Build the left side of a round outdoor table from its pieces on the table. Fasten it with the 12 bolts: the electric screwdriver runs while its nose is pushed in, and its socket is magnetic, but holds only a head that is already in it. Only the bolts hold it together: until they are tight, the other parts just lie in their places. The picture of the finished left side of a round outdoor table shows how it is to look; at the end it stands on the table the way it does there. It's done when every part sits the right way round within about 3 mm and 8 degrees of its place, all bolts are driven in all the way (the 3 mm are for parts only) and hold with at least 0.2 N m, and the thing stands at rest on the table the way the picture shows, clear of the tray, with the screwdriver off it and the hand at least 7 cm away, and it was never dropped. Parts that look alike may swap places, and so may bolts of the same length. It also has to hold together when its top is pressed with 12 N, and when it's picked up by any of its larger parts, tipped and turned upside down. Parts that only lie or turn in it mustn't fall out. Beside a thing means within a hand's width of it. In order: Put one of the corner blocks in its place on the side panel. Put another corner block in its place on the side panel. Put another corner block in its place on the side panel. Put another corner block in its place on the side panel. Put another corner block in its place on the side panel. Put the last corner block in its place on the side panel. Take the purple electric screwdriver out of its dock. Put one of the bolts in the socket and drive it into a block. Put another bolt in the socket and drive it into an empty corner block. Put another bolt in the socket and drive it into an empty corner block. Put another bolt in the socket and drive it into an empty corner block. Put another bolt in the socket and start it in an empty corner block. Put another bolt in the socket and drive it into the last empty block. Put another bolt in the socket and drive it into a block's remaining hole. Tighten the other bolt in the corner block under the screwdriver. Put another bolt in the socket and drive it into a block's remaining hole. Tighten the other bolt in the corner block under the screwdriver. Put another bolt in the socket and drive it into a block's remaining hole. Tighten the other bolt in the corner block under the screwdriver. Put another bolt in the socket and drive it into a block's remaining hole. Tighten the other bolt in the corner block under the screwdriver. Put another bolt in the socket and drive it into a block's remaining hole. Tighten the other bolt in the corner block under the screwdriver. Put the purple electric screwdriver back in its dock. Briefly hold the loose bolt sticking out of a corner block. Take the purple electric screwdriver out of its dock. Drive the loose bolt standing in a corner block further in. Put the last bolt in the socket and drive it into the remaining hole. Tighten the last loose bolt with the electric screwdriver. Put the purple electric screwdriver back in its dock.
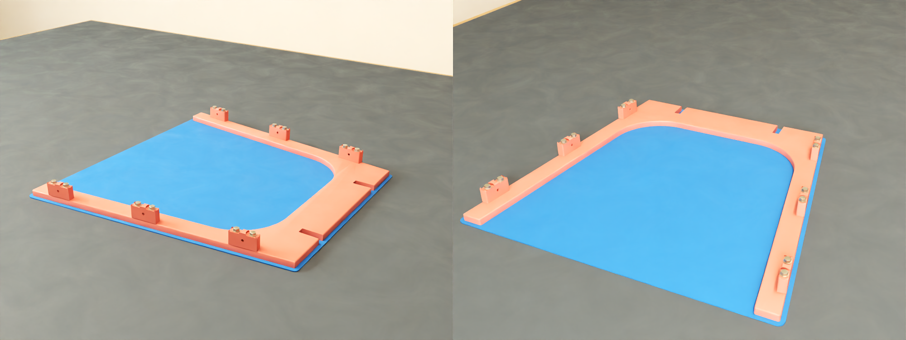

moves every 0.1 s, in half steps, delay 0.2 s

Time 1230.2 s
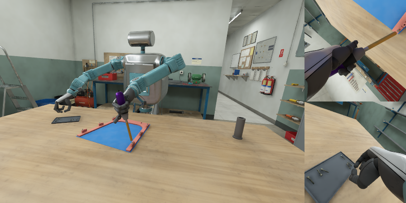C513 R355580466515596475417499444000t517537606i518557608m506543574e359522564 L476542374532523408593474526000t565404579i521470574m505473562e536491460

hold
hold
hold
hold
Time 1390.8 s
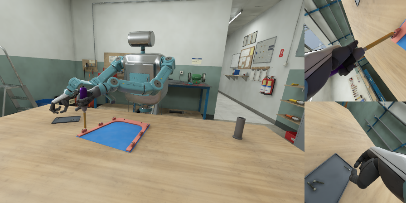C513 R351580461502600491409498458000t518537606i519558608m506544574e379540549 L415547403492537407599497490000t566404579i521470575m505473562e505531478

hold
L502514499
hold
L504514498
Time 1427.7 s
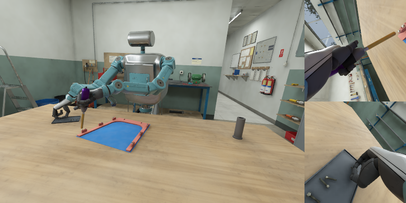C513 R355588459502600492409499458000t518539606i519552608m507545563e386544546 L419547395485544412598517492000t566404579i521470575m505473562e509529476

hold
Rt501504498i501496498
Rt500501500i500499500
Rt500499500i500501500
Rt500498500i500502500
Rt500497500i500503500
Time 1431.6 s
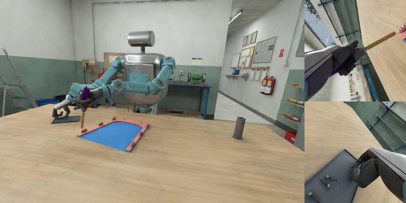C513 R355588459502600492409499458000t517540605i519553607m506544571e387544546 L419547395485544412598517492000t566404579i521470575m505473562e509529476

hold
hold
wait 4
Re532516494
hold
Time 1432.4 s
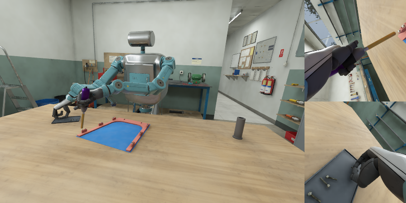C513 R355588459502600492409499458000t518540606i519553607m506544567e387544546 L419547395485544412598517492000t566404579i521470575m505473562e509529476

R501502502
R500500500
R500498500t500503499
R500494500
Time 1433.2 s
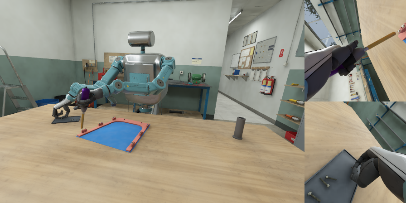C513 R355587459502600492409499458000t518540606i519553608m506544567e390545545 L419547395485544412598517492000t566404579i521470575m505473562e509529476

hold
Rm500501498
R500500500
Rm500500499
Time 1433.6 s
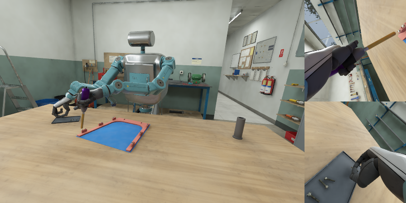C513 R355585459502600492409499458000t518540606i519553608m506545564e390545545 L419547395485544412598517492000t566404579i521470575m505473562e509529476

hold
hold
hold
hold
Rm500500499
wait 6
R500496500
R503490501
R505480502499498503500
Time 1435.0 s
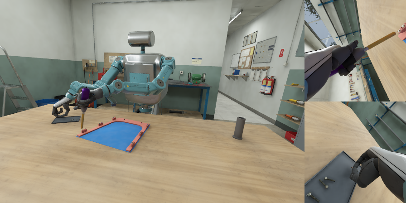C513 R355585459502600492409499458000t518540606i519553608m506545562e390545545 L419547395485544412598517492000t566404579i521470575m505473562e509529476

R508470503499494507500
R512464503500490511500
R519462504500484515500
R523462507501480522500
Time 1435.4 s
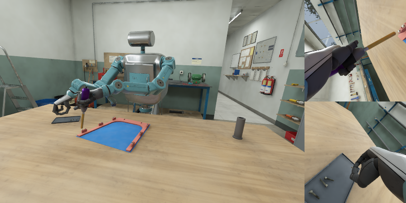C513 R357579459498600491411494454000t518540606i519553608m506545562e389546547 L419547395485544412598517492000t566404579i521470575m505473562e509529476

R526462508500476524500
R527464508500474524500
R530472509501474526500
R530476509501474526500
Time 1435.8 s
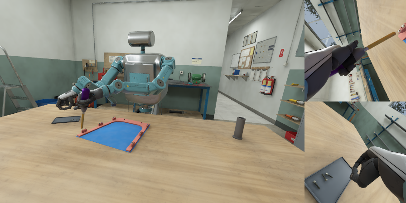C513 R362571461483598490423480440000t518540606i519553608m506545562e388548551 L419547395485544412598517492000t566404579i521470575m505473562e509529476

R531480510501474526500
R529484511501474526500
R528490509501474526500
R528494509500474524500 L501490502
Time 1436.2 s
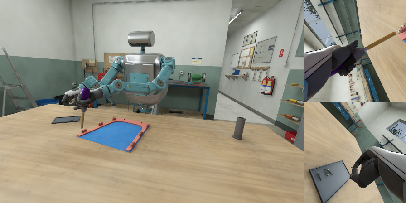C513 R368566462466593485441466426000t518540606i519553608m506545562e386550557 L419547395485544412598517492000t566404579i521470575m505473562e509529476

R530498509500474524500e482500528 L499478503
R528500509501474526500 L496460511500504500500
R528502509501474526500 L494444520499508498500
R529504511501474526500 L492434536499516498500
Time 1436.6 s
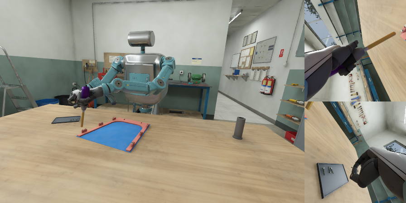C513 R373565464452585477464457417000t517540606i519553608m506545562e382550563 L418543396484544412598517490000t566404579i521470575m505473562e510528474

R529502511501474526500 L486432552497522497500
R528502509500474524500 L479444566497528497500
R526504510500474524500 L475460577496534495500
R526502510501474526500 L477476580494536496500
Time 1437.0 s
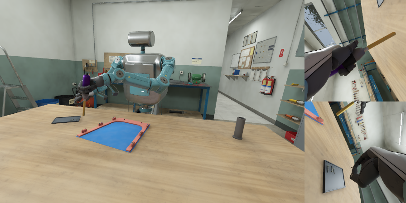C513 R379565466442575467490453412000t517541606i519553608m506545562e379550569 L415530406471542414596515475000t566404579i521470575m505473562e515525470

R529502511501474526500 L480490583494536496500
R529502511501474526500 L482494582494538496500
R525502511501474526500 L480490583494538496500
R525502511500474524500 L480486583496538495500
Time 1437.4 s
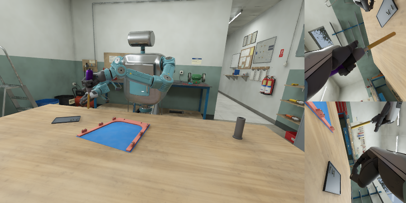C513 R385565467436563455516454413000t517541606i519553608m506545562e376549575 L410526424450538422586510450000t566404579i521470575m505473562e521521468

R525504511500474524500i501494497 L478484584496538495500
R525502511501472526500 L477480582494538496500
R526502510501472526500e478482514 L474476584494538496500
R526500508499474527500 L472474585494538496500
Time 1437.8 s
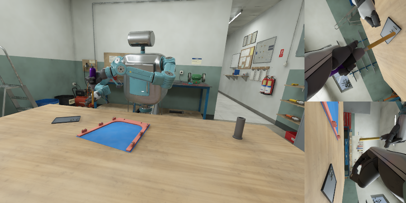C513 R390565469436551443541460418000t517540606i519553608m506545562e373546579 L404523443432536436570504428000t566404579i521470575m505473562e523515465

R524500509499474527500 L472474585494538496500
R522500510500474524500 L474478579496536495500
R522498510500474524500 L478484573496532495500
R525498511501474526500 L483494556496526495500
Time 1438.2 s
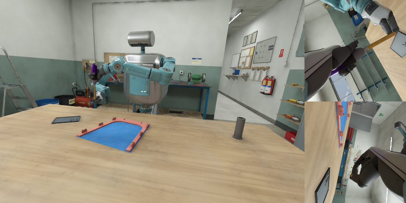C513 R396565471439538430563470429000t517540606i519553608m506545562e369543581 L398518461418536455548499412000t566404579i521470575m505473562e517511465

R526496510501474526500 L489500540497520497500
R524494509501474526500 L494506522499512498500
R522494510501474526500i501495496 L498510510
R522494510501476522500 L499508503
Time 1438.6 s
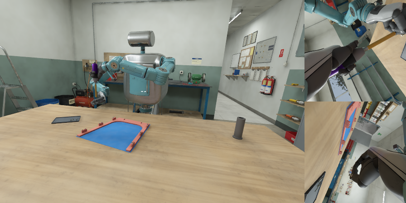C513 R402563472448527419581484443000t517540606i519553608m506545562e365539583 L395518471413536467534496406000t566404579i521470575m505473562e513512466

R518494507500480520500
R513494505500484515500t501505498 L500500500499500498500
R507496506500488511500
R504498505
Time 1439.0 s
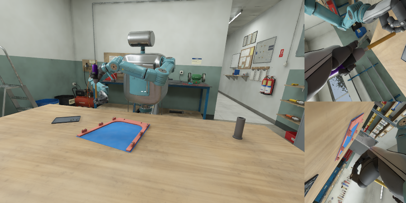C513 R406562474457520412590497456000t517540606i519553608m506545562e362535583 L395519471413536467534495406000t566404579i521470575m505473562e513513466

hold
R502500499500500500500
hold
hold
hold
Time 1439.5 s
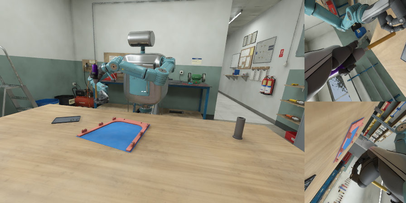C513 R407562474459519411591499458000t518541606i519553608m506545562e362534583 L395519471413536467534495406000t566404579i521470575m505473562e513513466

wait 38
Rt500505498
Ri501494496 L502500499499498498500
L503500497499492498500
L503500497502486499500
L502502495502484499500
L503504497500486500500e508486494
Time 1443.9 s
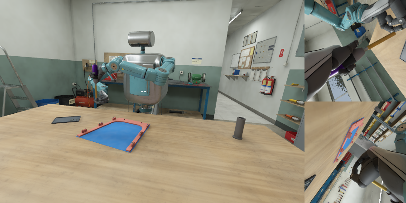C513 R407562474459519411591499458000t517541606i519553608m506545562e362534583 L395519471414536463537495407000t566404579i521470575m505473562e514512466

L503506497
L502506499
L500506500
L500504500
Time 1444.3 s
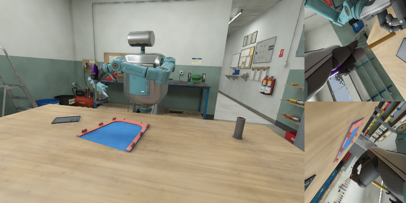C513 R407561474459519411591499458000t517541606i519553608m506545562e362534583 L396521470417536457544495411000t566404579i521470575m505473562e515511465

R500498500
hold
hold
hold
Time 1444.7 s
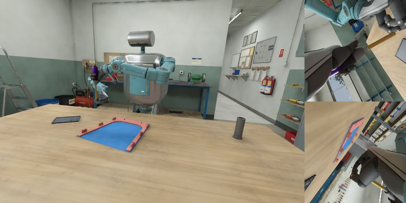C513 R407561474459519411591499458000t517541606i519553608m506545562e362534583 L396521470417536457544495411000t566404579i521470575m505473562e515511465

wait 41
L503500501
L504502500
L504504500
L503506501
L501506502
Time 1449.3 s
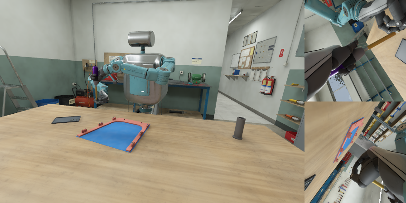C513 R407561474459519411591499458000t517541606i519553608m506545562e362534583 L396522470417536457544495411000t566404579i521470575m505473562e516512465

L500506500
hold
L500502500
hold
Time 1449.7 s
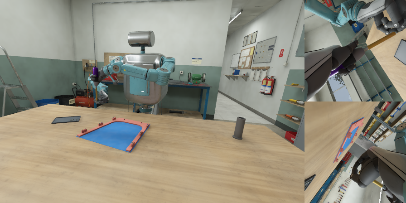C513 R407561474459519411591499458000t517541606i519553608m506545562e362534583 L396523470417536457544495411000t566404579i521470575m505473562e516512465

hold
L501500502
hold
L500502500
hold
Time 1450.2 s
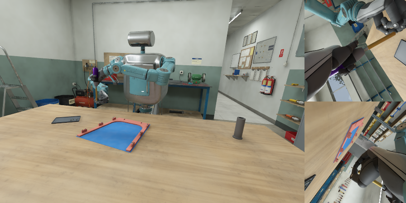C513 R407561474459519411591499458000t517541606i519553608m506545562e362534583 L396524470417536457544495410000t566404579i521470575m505473562e516513465

hold
L501500502
hold
hold
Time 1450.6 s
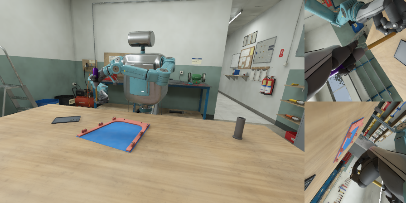C513 R407561474459519411591499458000t517541606i519553608m506545562e362534583 L396524470417536457544495411000t566404579i521470575m505473562e516513465

L500500500
L498502501
hold
hold
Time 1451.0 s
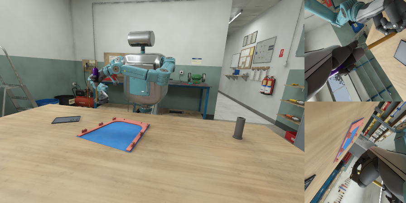C513 R407561474459519411591499458000t517541606i519553608m506545562e362534583 L396524470417536457544495411000t566404579i521470575m505473562e516513466

R500498500
hold
hold
L498502501
L500498500
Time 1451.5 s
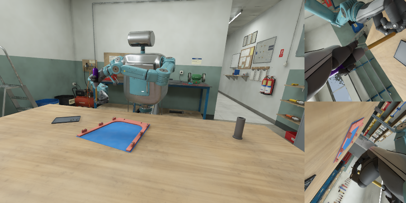C513 R407561474459519411591499458000t518541606i519553608m506545562e362534583 L396525470417536457544495411000t566404579i521470575m505473562e516513466

hold
hold
hold
hold
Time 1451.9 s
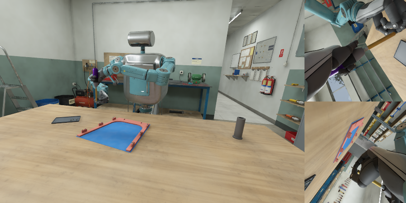C513 R407561474459519411591499458000t518541606i519553608m506545562e362534583 L396525470417536457544495410000t566405579i521470575m505473562e516513466

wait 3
L500500500
hold
L497502499
hold
hold
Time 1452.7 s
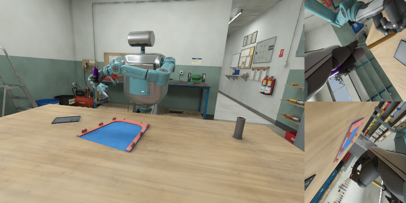C513 R406561474459519411591499458000t518541606i519553608m506545562e362534583 L396525470417536457544495411000t566405579i521470575m505473562e515513466

L499500503
L499502503
hold
L502498499
hold
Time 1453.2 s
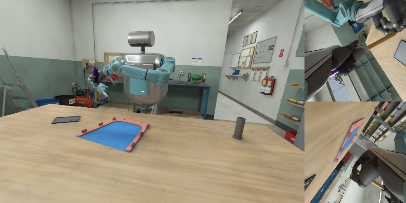C513 R406561474459519411591499458000t518541606i519553608m506545562e362534583 L395525470417536457544495411000t566405579i521470575m505473562e515513466

hold
hold
hold
hold
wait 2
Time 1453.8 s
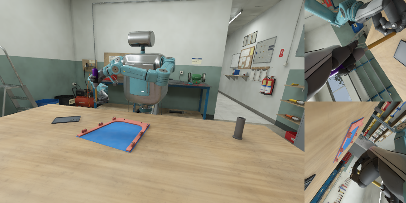C513 R406561474459519411591499458000t517541606i519553608m506545562e362534583 L396525470417536457544495411000t566405579i521470575m505473563e515513466

Rt500504498 L500496500
hold
L498494501
hold
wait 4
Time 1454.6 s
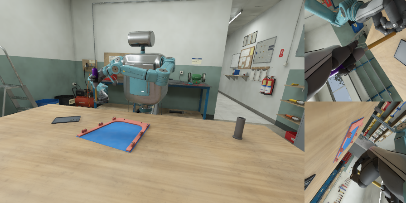C513 R406561474459519411591499458000t517540606i519553608m506545562e362533583 L395525470417536457544495411000t566405579i521470575m505473563e515513466

hold
hold
hold
Rt501505498
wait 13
Rt502505498
hold
hold
hold
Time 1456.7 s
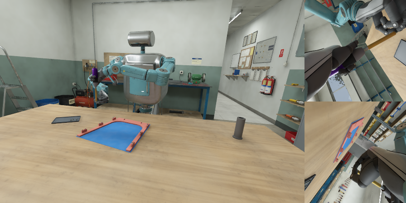C513 R406561474459519411591499458000t517540606i519553608m506545562e362533583 L395525470417536457544495410000t566405579i521470575m505473563e515513466

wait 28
Rt500503499i501496498
Rt500501500i500499500
Rt500499500i500501500
Rt500498500i499502500
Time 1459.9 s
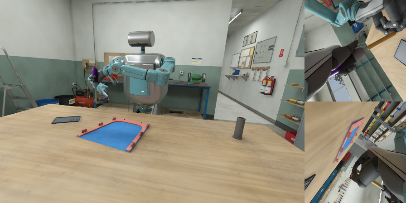C513 R406561474459519411591499458000t517540607i519553608m506545562e362534583 L395524470417536457544495411000t566405579i521470575m505473563e515513466

R500500500t500497500i499503500
Rt500497500i499503500
Rt500494500i499507500m500499503
Rm500499506
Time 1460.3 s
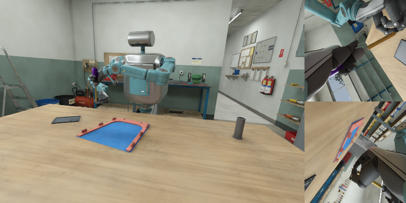C513 R406562474459519411591499458000t517538607i519555608m506545562e362534583 L395524470417536457544495410000t566405579i521470575m505473563e515513466

Rm500500507
Rm500500506
Rm500500506
Rm500499504
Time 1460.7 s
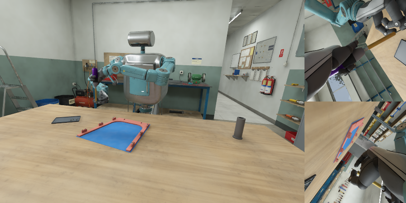C513 R406561474459519411591499458005t517533607i518562608m506544569e362534583 L395524470417536457544495411000t566405579i521470575m505473563e515513466

Rm500500502
Rm500500502
R502500504
R505500511
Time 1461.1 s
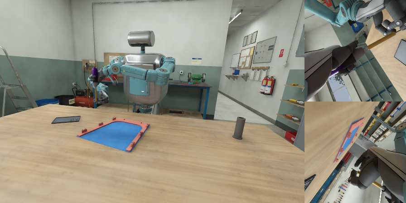C513 R406561474459519411591499458006t517532607i518562608m506543573e362534583 L395524470417536457544495411000t566405579i521470575m505473563e515513466

R508500518
R512498527501502497500 L501496502
R513500534501506493500t501504499i501495499 L501490502
R507500532501510488500t501502499i501497499 L502482499
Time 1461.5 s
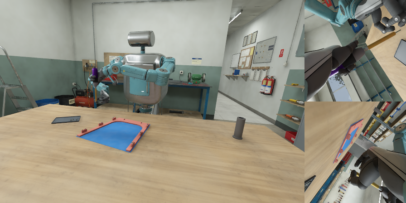C513 R408561478459520411591499458006t517532607i518562608m506543574e362534585 L395524470417536457544495411000t566405579i521470575m505473563e515513466

R500502520503514481500t501504498i501496498m500500498 L507480497501498497500
R493504503503518477500t501505497i501495497m500500497 L519486494501494497500
R487506490503522472500m500500497 L534498492500488500500
R481508487504522470500t500503499i500497499m500500497 L551516486500484500500
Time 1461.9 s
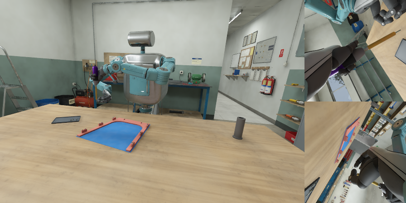C513 R408562482453527416585488449000t518536605i519557606m506543573e363536589 L397521469418537455546495411000t566405579i521470575m505473563e517511465

R479508487504522470500t500502500i500498500m500500497 L562532481501480497500
R478506486504524470500t500502500m500500497 L569542478501476497500
R478508486504524470500t499498503i499503503m500500503 L567546479501476497500
R478508486505522472500m500501504 L562544481501478497500
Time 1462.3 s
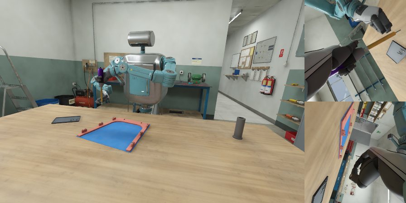C513 R403564480447541425571472435000t518540604i519554605m506543569e367540588 L410527465426537444558495419000t566405579i521470575m505473563e529517465

R477506484505522472500t499497502i499503502e511510484 L551538486499482498500
R479506483504524470500i500501500m500500502 L536526493499488498500
R480508485504524470500m500500502 L522514495499492498500
R478510486504522470500 L510504498
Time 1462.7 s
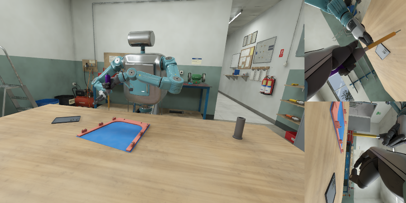C513 R399566477446555436551461423000t518537606i518557608m506544573e369543585 L421535462434537435568494427000t566405579i521470575m505473563e539525469

R476508486502522471500 L503500501502498499500
R476506486502524471500
R478506486504524470500e507508482
R477508484505522472500
